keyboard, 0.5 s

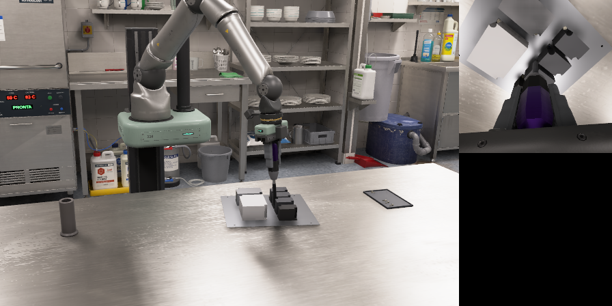R 140 433 1355, 9 99 -7, 64 0 77, 31. Base. Camera 595, 0 29 96, 100 -2 0

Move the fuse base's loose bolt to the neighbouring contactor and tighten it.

> d1 f7 x10
